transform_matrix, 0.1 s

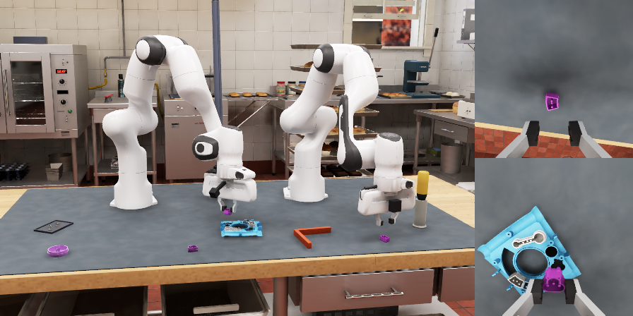R 402 -22 75, 9 -4 -99, -63 -77 -2, 25. L 592 472 68, 1 1 -100, -22 97 1, 34. Camera 2123 -259 612, -97 15 -20, 15 99 0
right matrix: 0.767 -0.635 0.093 0.402 -0.634 -0.772 -0.045 -0.022 0.100 -0.025 -0.995 0.075; gripper: 0.025
left matrix: -0.975 -0.224 0.006 0.592 -0.223 0.975 0.014 0.472 -0.009 0.012 -1.000 0.068; gripper: 0.034

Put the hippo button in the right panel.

right matrix: 0.744 -0.661 0.094 0.386 -0.660 -0.750 -0.044 -0.018 0.100 -0.029 -0.995 0.054; gripper: 0.000
left matrix: -0.975 -0.223 0.006 0.592 -0.223 0.975 0.014 0.472 -0.009 0.012 -1.000 0.068
